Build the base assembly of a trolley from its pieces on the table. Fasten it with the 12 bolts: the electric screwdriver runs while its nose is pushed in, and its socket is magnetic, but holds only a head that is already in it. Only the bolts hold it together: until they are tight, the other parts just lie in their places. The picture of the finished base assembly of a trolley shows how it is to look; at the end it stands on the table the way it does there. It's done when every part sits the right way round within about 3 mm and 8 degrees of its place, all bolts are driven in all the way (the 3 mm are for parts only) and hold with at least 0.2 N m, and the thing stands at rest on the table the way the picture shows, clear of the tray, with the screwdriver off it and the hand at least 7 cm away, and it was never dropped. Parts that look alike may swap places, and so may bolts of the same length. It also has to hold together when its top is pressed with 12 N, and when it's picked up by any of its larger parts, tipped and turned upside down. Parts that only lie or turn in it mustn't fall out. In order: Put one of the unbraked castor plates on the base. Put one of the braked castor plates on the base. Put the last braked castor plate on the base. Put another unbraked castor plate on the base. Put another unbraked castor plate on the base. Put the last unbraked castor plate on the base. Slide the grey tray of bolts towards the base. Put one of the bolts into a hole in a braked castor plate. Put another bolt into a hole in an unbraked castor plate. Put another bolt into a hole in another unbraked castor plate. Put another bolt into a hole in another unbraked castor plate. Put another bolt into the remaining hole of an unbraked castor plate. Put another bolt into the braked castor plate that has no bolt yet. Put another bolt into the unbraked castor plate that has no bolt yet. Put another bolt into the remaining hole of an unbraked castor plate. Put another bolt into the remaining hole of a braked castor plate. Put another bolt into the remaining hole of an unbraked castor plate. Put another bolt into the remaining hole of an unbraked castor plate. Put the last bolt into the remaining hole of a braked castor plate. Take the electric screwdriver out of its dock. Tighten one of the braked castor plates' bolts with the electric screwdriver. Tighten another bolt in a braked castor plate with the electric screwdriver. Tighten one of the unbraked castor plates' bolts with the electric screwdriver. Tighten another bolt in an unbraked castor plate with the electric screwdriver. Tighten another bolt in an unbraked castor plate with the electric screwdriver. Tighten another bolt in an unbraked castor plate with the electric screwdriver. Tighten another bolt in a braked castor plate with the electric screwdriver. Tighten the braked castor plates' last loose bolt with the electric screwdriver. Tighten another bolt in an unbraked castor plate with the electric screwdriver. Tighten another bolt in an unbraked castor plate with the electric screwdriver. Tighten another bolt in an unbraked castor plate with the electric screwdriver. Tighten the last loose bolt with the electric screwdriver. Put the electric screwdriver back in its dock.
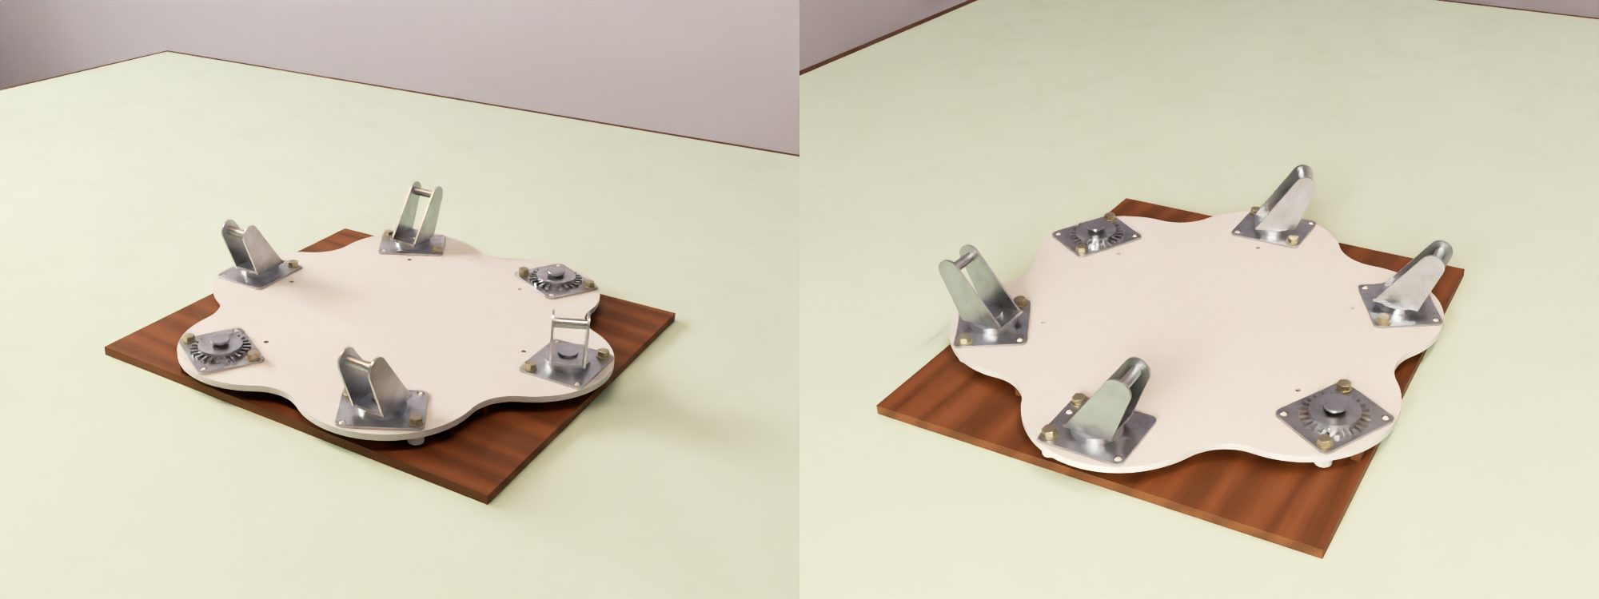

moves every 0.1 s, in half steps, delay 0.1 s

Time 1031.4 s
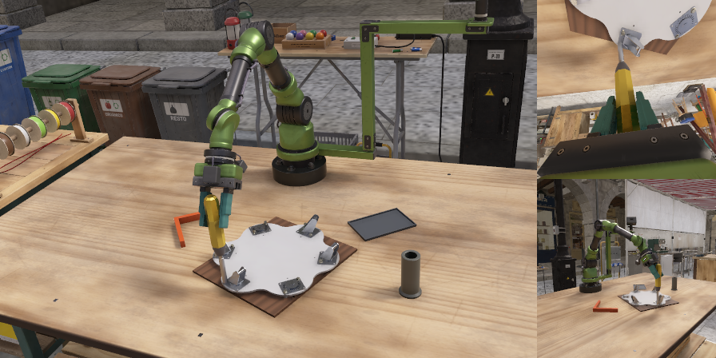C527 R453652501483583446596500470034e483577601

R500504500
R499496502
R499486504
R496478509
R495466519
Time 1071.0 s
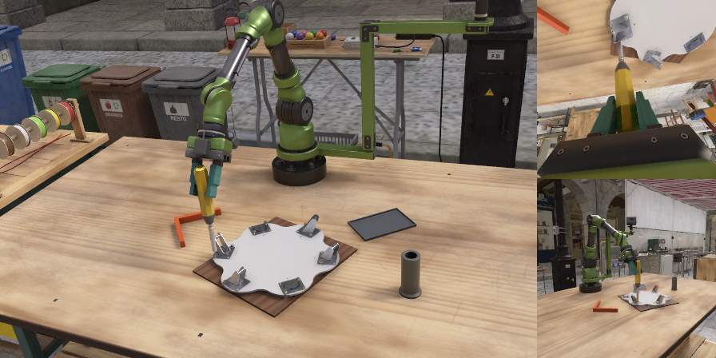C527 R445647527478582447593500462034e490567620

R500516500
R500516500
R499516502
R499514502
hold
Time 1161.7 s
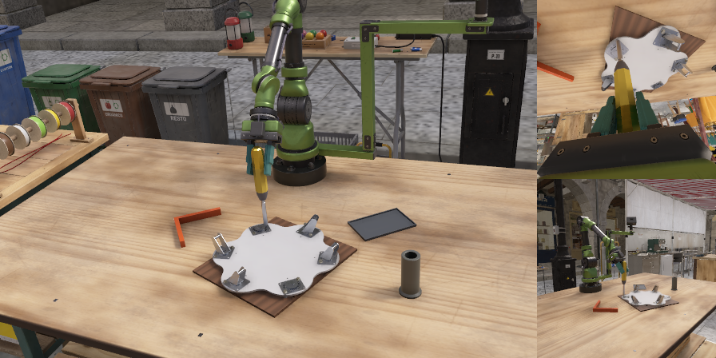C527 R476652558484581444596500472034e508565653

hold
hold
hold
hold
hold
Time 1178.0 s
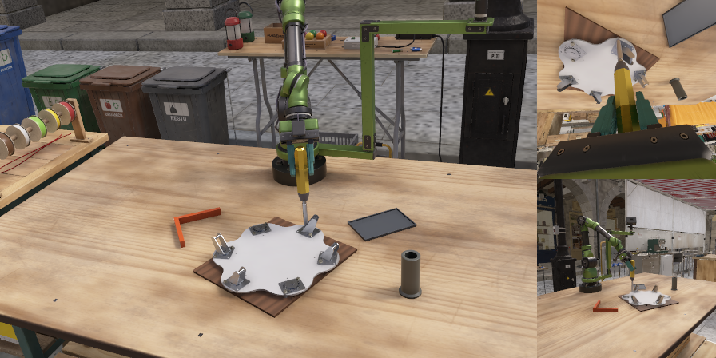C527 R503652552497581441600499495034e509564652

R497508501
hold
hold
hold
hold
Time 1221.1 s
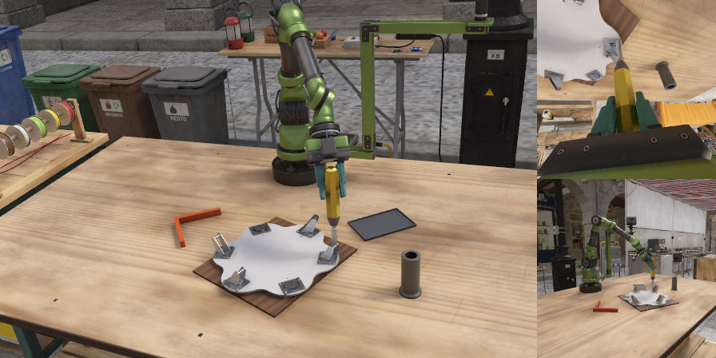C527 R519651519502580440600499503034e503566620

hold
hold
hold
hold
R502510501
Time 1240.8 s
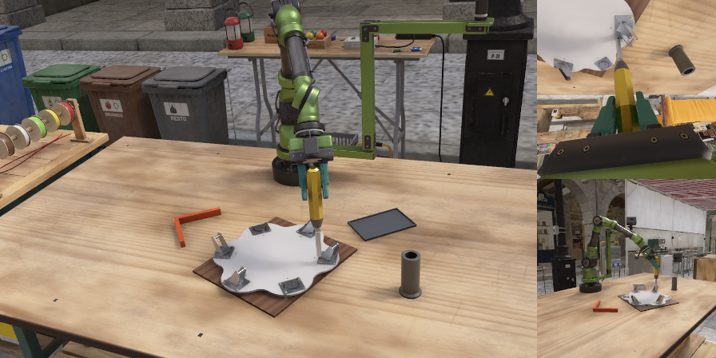C527 R508647512499580440600499497034e503567616

R500508500
R499506502
hold
R500502500
hold
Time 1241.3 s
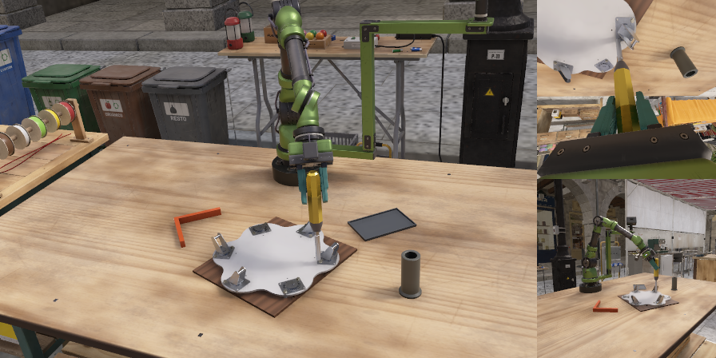C527 R508649512499580440600499497034e503567615

R500502500
R497502501
R497502503
R496500505
R494500504
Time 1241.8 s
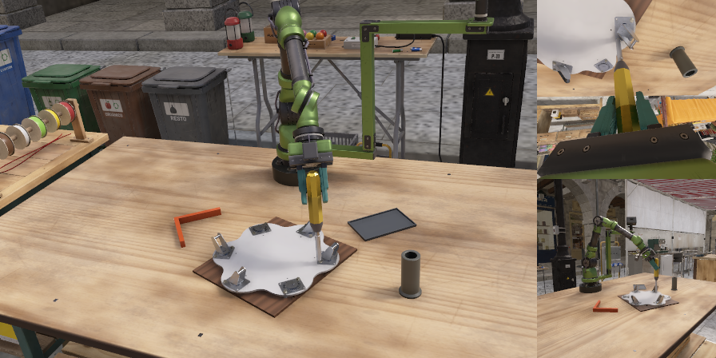C527 R508649512500580439600498497034e503567616

hold
R497502503
hold
R500496500
R501492498
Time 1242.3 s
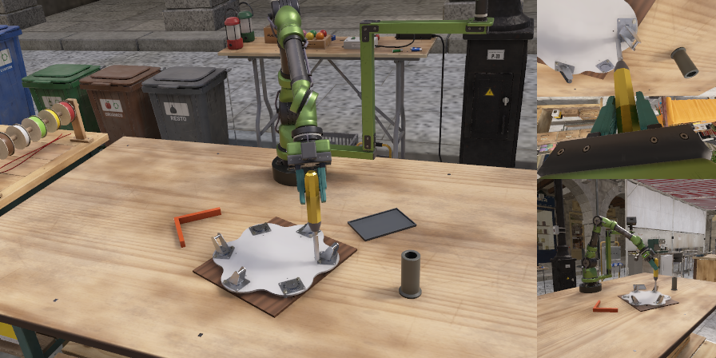C527 R507649512499580440600499497034e503567616

R507488494
R510488491
R507486492
R503488497
R500492500
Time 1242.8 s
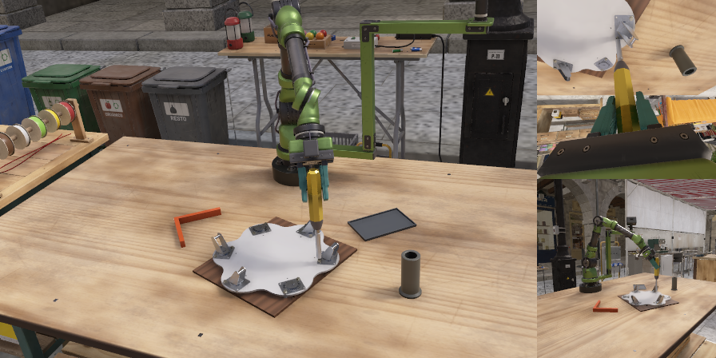C527 R508647511499580440600499497034e503567616

hold
R500496500
hold
hold
hold
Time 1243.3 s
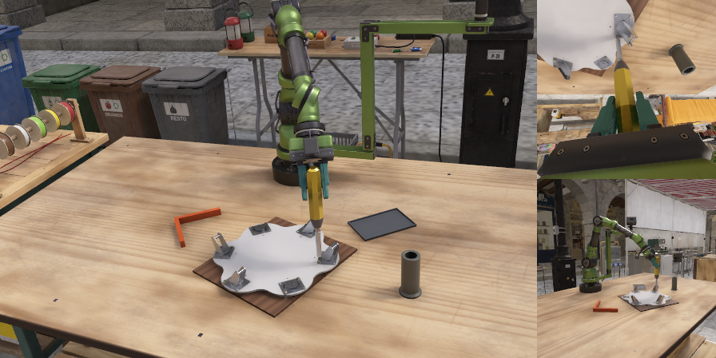C527 R508646511499580440600499497034e503567616

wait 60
R500500500
R499508502
R499516502
R499520502
R499518502
R500514500
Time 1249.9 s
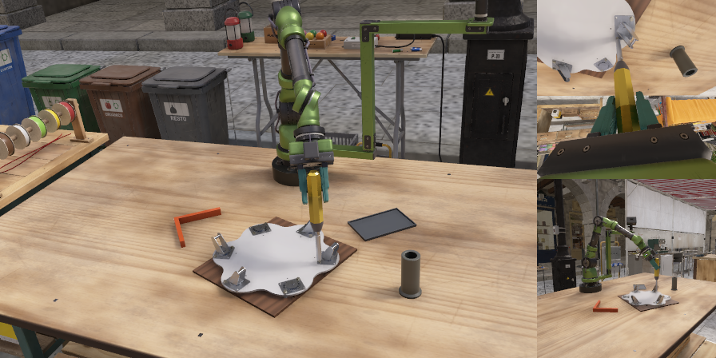C527 R508649511499580440600499497034e503567615

R500516500
hold
R501508503
hold
hold
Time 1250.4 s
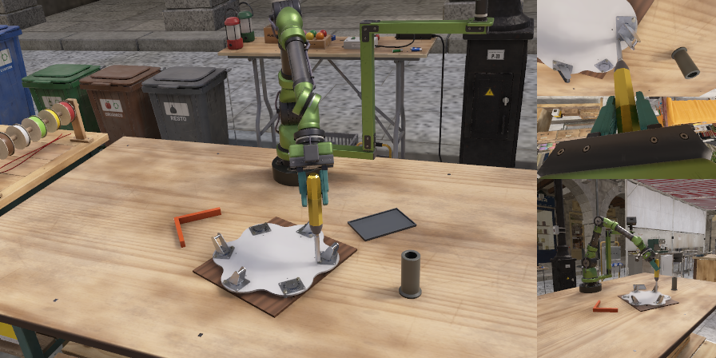C527 R508650511498580440600500497034e503568614

R501510496
hold
R500508500
R499506502
R499508502
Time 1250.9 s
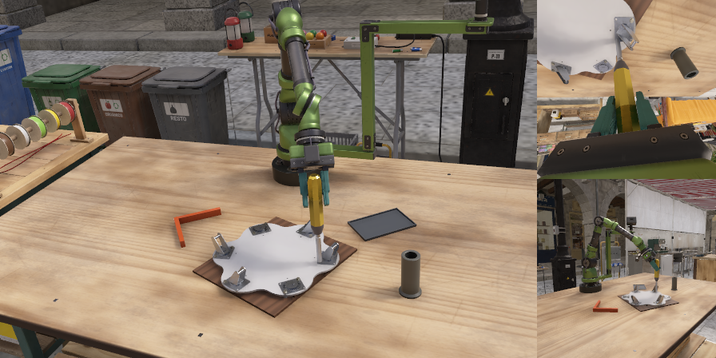C527 R508650511499580440600499497034e503568614

R500510500
hold
hold
R497508501
hold
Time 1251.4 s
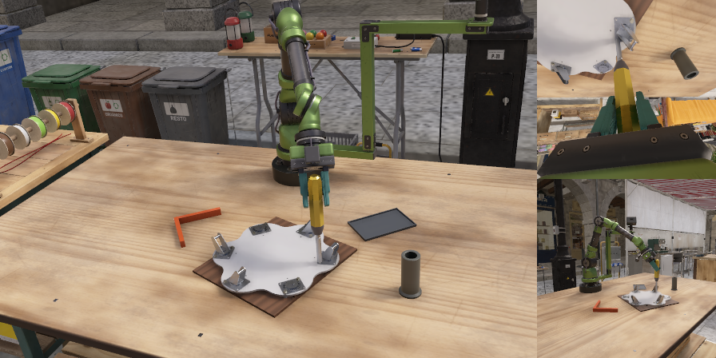C527 R509651511499580440600499497034e503568614

R499510502
hold
hold
hold
hold
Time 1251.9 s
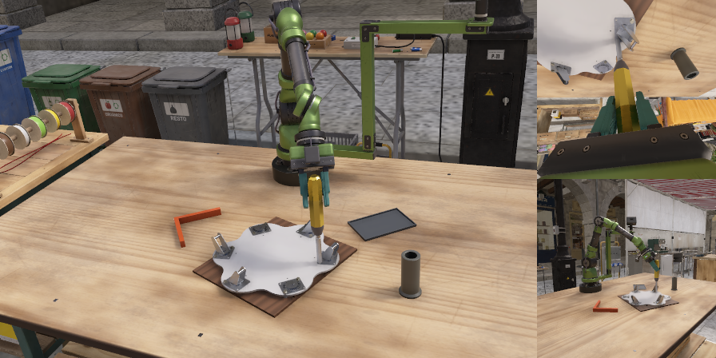C527 R508651511499580440600499497034e503568614

R497510501
hold
hold
R500510500
hold
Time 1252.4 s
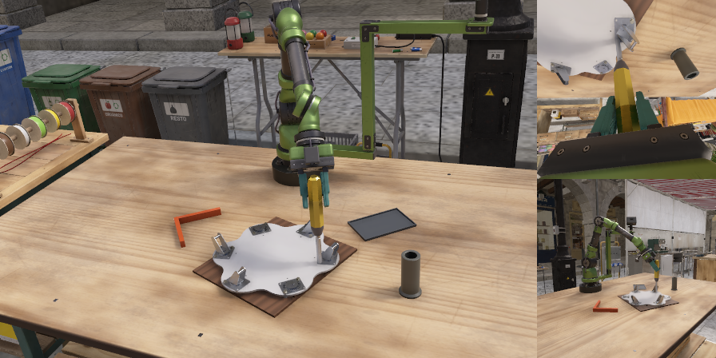C527 R508651511499580440600499497034e503568614

hold
hold
R497510501
hold
hold
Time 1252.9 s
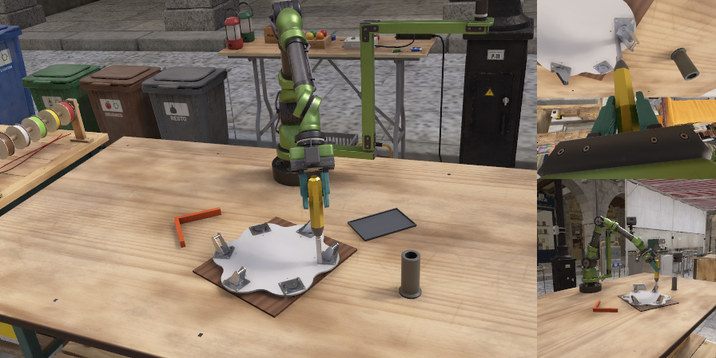C527 R508652511499580440600499497034e503568613

hold
hold
R499510502
hold
hold
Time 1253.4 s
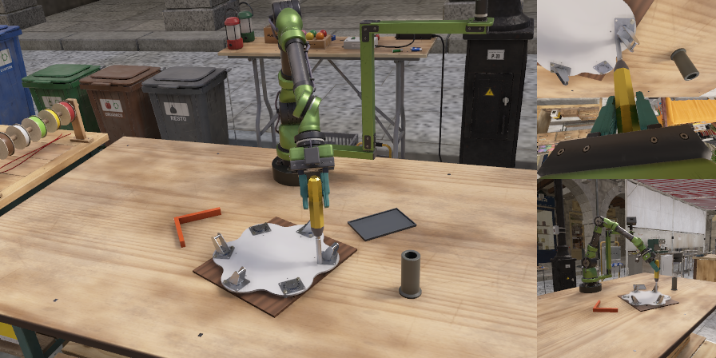C527 R509652511500580440600499498034e503568613

hold
hold
hold
hold
hold
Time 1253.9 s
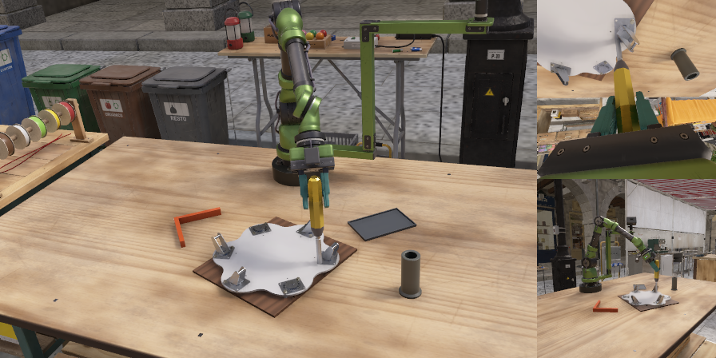C527 R508652511499580440600499497034e503568613

hold
hold
hold
hold
hold
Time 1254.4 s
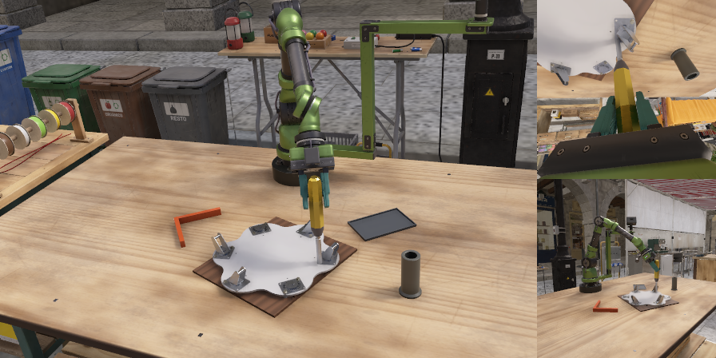C527 R508652511499580440600499497034e503568613

hold
hold
hold
hold
hold
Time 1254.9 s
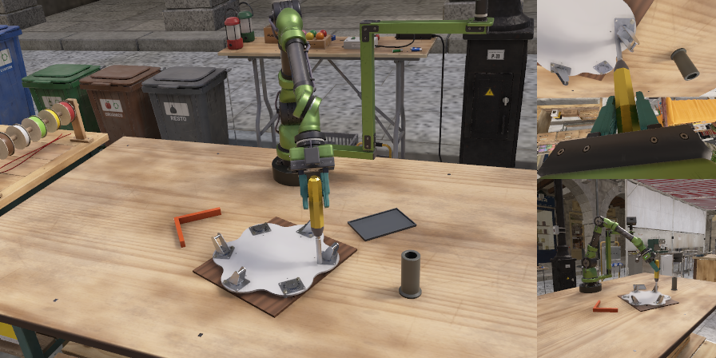C527 R508652511499580440600499497034e503568613

hold
hold
hold
hold
hold
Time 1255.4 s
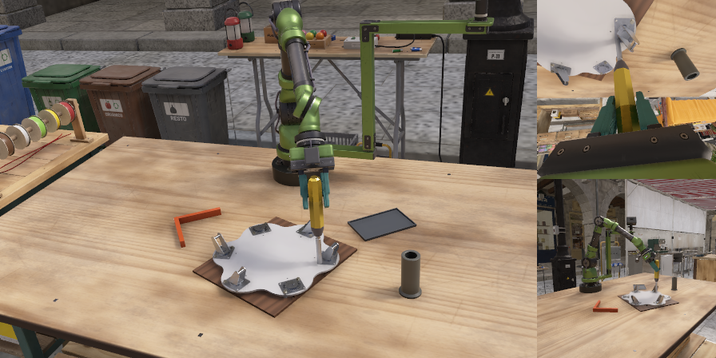C527 R508652511499580440600499497034e503568613

hold
hold
hold
hold
hold
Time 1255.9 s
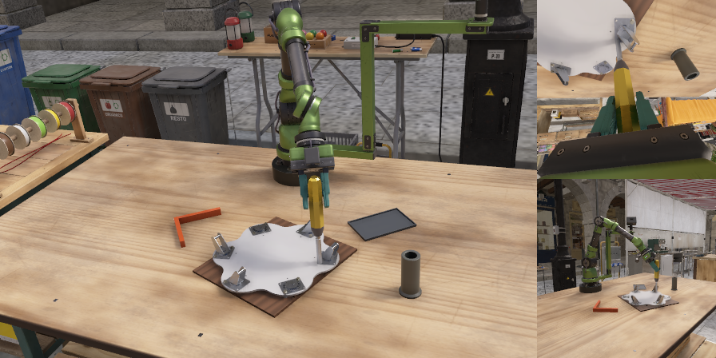C527 R508652511499580440600499497034e503568613

hold
hold
hold
hold
hold
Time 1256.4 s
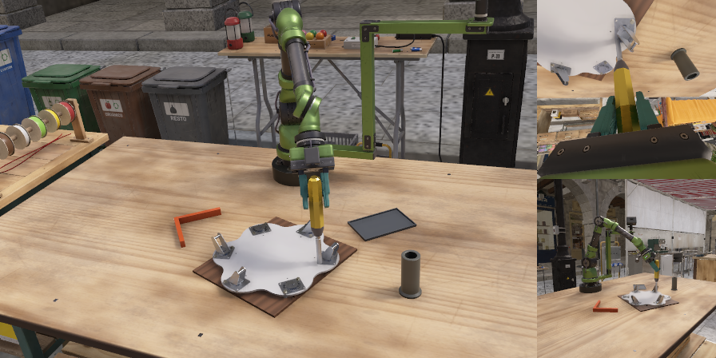C527 R508652511499580440600499497034e503568613

hold
hold
hold
hold
hold
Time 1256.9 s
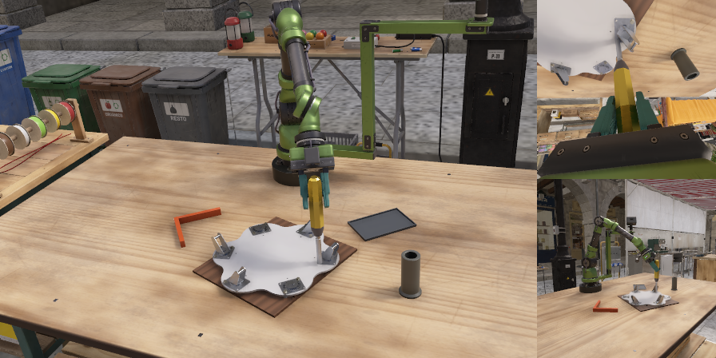C527 R508652511499580440600499497034e503568613

hold
hold
hold
hold
hold
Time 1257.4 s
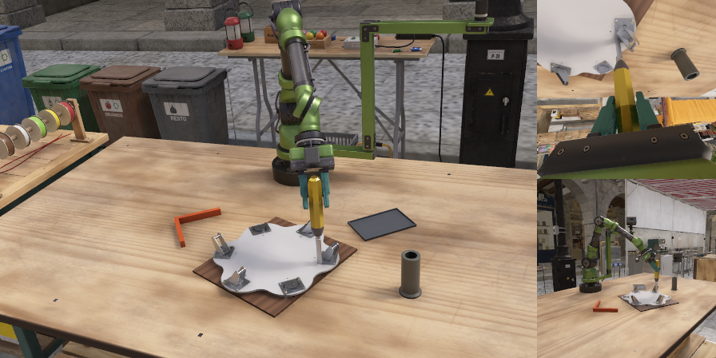C527 R508652511499580440600499497034e503568613

hold
hold
hold
hold
hold
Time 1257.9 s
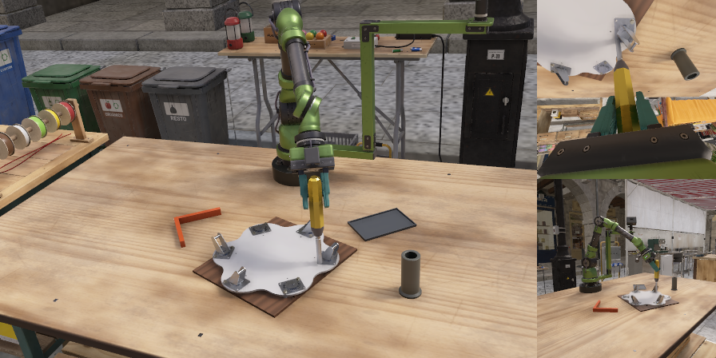C527 R508652511499580440600499497034e503568613

hold
hold
hold
hold
hold
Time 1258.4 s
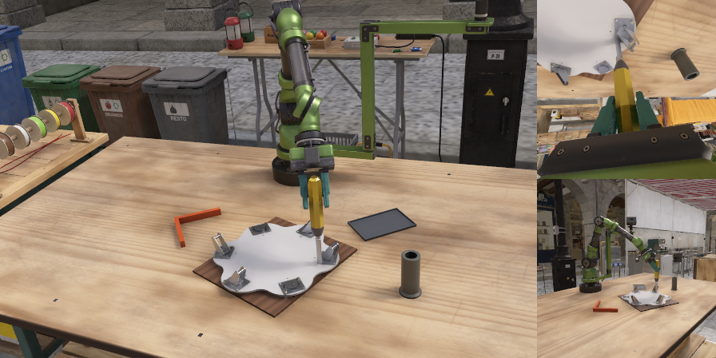C527 R508652511499580440600499497034e503568613

hold
hold
hold
hold
hold
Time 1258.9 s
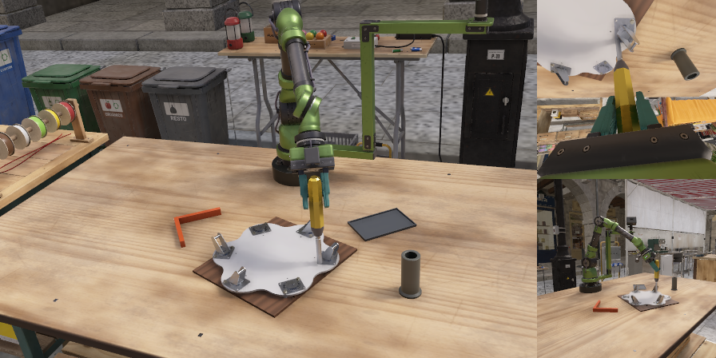C527 R508652511499580440600499497034e503568613

hold
hold
hold
hold
hold
